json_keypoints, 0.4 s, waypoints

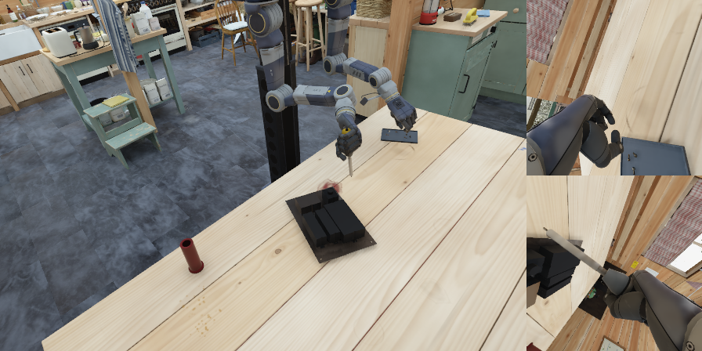R 515 -351 980, 0 -96 -29, 100 2 -8, 0, tips 36 65 102, 20 35 71, 5 34 70, -9 30 65, -22 30 63. L 495 127 831, 24 29 -93, -87 48 -7, 4, tips 18 -33 106, 18 -61 108, 7 -43 74, -10 -41 66, -22 -40 60. Base. Camera 1006 -996 1562, -63 46 -62, 66 74 -12
{"right": {"points": [515.0, -236.4, 1015.7, 504.9, -351.4, 981.2, 524.8, -350.9, 979.6], "thumb": [36.1, 65.1, 102.1], "index": [19.5, 35.4, 71.2], "middle": [5.4, 34.3, 70.5], "ring": [-8.9, 30.2, 65.4], "little": [-21.7, 29.7, 63.1]}, "left": {"points": [466.5, 91.5, 942.0, 484.9, 132.3, 830.1, 505.5, 120.9, 831.8], "thumb": [17.7, -33.3, 106.3], "index": [18.0, -60.6, 107.6], "middle": [6.6, -43.1, 74.2], "ring": [-10.1, -40.7, 65.9], "little": [-21.6, -39.6, 59.5]}, "base": [0.0, 0.0, 0.000]}

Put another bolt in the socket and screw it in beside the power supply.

{"right": {"points": [515.0, -331.1, 995.3, 461.7, -437.6, 977.7, 480.2, -445.0, 977.4], "thumb": [34.1, 69.4, 98.8], "index": [20.7, 42.5, 54.2], "middle": [4.9, 43.2, 58.5], "ring": [-10.1, 42.3, 55.6], "little": [-20.4, 39.7, 49.2]}, "left": {"points": [482.6, 154.6, 938.2, 483.0, 171.0, 818.7, 506.6, 168.8, 820.8], "thumb": [17.7, -33.5, 106.2], "index": [17.7, -60.7, 107.5], "middle": [6.6, -43.1, 74.3], "ring": [-10.1, -40.5, 65.4], "little": [-21.5, -39.6, 59.5]}, "base": [-0.1, -0.1, 0.000]}
